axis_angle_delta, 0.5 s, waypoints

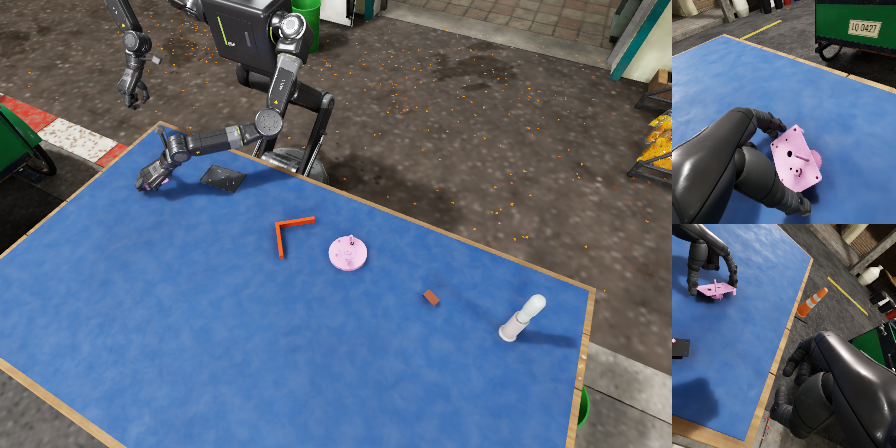R 409 -259 144, 0 0 -100, 100 -2 0, 5, tips 18 32 106, 18 62 108, 6 43 74, -10 40 66, -21 39 59. L 600 -64 18, -16 -41 -90, -91 41 -2, 90, tips 15 6 125, 23 -99 125, 6 -99 125, -10 -40 66, -21 -39 59. Base. Camera 1108 990 1065, -51 -30 -81, -49 87 -1

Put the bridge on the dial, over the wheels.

right position: 0.0 0.0 0.0; gripper: 0.5; thumb: 0.0 0.0 0.0; index: 0.0 0.0 0.0; middle: 0.0 0.0 -0.1; ring: 0.0 0.0 0.0; little: 0.0 0.0 0.0
left position: 0.0 0.0 0.0; rotation: 0.28 0.94 -0.21 0.1; gripper: 7.8; thumb: 0.0 -0.3 0.0; index: 0.0 0.6 0.0; middle: 0.0 0.8 0.0; ring: 0.0 0.0 -0.1; little: 0.0 0.0 0.0
